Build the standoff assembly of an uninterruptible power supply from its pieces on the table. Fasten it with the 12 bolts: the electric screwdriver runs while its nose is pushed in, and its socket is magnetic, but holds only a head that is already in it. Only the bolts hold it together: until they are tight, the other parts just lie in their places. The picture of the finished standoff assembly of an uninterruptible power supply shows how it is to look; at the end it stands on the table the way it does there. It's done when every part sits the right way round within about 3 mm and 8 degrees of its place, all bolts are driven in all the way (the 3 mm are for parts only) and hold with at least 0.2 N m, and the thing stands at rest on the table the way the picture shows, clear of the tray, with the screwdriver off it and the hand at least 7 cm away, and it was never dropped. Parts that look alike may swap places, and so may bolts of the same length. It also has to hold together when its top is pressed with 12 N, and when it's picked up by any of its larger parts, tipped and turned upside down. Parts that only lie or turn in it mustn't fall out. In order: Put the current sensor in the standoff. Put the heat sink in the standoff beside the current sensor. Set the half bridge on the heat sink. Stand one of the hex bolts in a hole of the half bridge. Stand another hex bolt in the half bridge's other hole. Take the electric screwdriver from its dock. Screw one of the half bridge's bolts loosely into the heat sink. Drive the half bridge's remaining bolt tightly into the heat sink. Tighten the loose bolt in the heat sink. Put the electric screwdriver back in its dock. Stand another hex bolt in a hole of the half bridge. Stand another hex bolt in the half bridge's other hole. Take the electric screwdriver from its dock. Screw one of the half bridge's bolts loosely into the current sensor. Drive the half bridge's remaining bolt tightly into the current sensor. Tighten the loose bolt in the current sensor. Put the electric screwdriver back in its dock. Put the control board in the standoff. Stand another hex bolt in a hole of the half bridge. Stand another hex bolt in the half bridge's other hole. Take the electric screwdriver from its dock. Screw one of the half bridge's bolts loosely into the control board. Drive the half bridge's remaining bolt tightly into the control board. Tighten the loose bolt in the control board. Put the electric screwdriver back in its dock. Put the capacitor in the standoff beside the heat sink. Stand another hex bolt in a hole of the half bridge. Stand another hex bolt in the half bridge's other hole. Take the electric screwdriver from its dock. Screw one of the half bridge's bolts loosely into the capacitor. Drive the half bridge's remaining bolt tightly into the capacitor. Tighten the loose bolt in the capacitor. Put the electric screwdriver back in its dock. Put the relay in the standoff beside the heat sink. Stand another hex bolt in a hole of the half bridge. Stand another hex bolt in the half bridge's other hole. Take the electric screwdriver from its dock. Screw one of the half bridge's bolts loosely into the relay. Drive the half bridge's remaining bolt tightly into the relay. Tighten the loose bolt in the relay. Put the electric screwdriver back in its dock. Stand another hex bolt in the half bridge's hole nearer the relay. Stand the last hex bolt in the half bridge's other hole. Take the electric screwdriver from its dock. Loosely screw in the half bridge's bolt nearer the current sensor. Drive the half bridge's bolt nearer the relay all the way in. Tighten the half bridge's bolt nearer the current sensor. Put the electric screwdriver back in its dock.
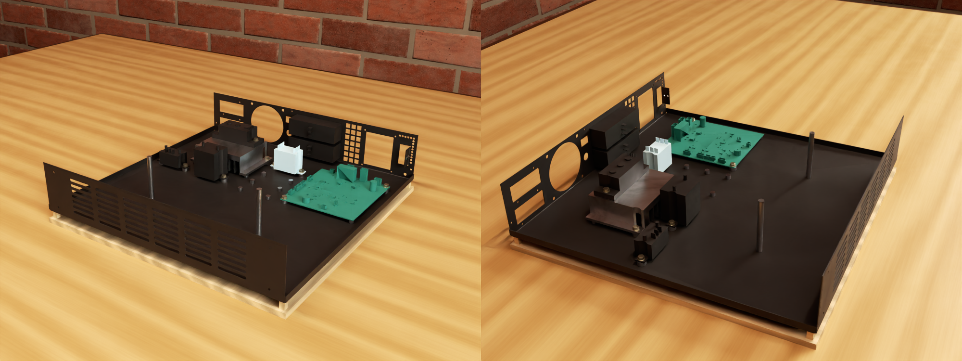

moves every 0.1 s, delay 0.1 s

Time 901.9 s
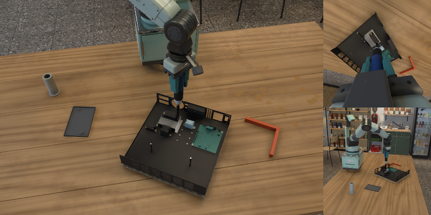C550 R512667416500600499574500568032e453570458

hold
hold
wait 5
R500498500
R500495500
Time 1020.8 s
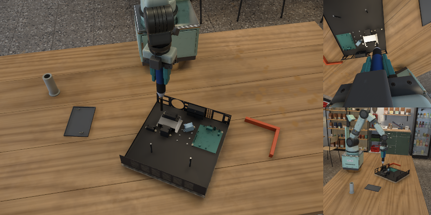C550 R497663422500600502408500538032e487545476

hold
hold
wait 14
R501501500
R502503500
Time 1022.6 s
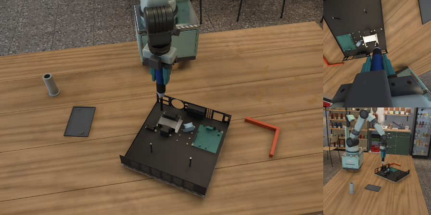C550 R497663422500600502408500540032e487545476

R502503500
R502503499
R503503499
R503502500
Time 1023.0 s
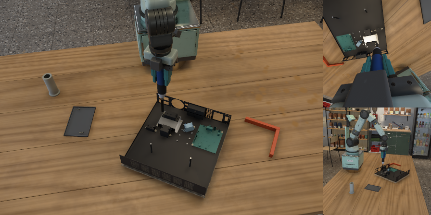C550 R498665422500600502408500540032e487546474

R502502500
R501502500
R500501500
R500500500
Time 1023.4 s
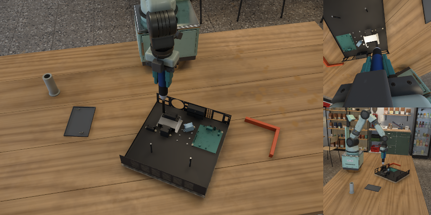C550 R499666422500600502408500540032e488546473

R501500499
R501500499
R500500500
R500501500
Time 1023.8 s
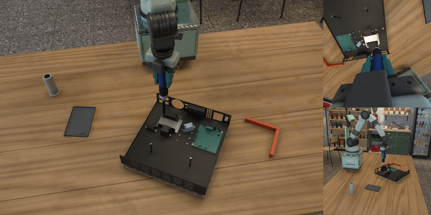C550 R499667421500600502408499540032e488546473

R500501500
R500501500
R500499500
hold
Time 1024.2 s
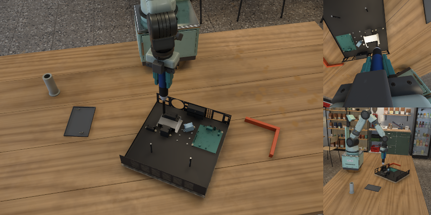C550 R499667421500600502408500540032e488547472

hold
hold
hold
hold
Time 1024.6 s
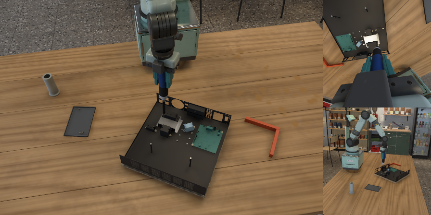C550 R499667421500600502408500540032e488547472

hold
R500500500
R500501500
R499501500500493500500
R498502501500481500500
R498502501500473500500
R500501502500470501500
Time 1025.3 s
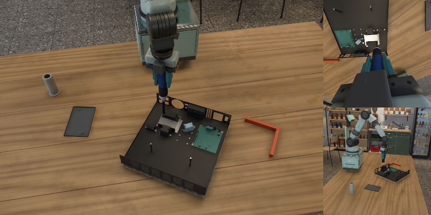C550 R499668421500600502402500522032e486547472

R502501502500470501500
R503501501500470500500
R502501500501470500500
R501501498501469500500
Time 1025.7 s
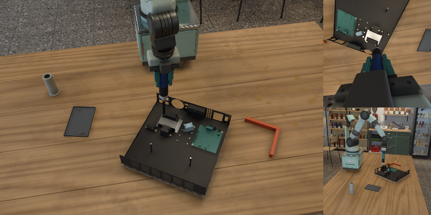C550 R499667422499600501403499477032e484547472

R500502498500469500500
R499502498500469500500
R498501498500470500500
R497501499499470500500e487503499
